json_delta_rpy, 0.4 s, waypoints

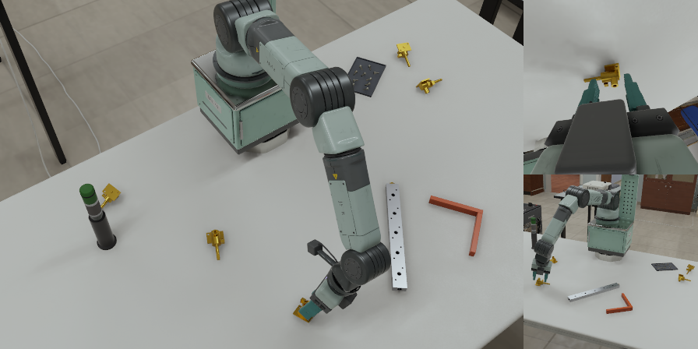R 537 -220 48, -27 -29 -92, 36 -91 19, 47. Camera 962 -648 1276, -50 35 -79, 57 82 0

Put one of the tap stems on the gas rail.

{"arm": {"position": {"x": -4.6, "y": -4.8, "z": -16.1}, "rotation": {"roll": 0.0, "pitch": 0.0, "yaw": -0.2}}}
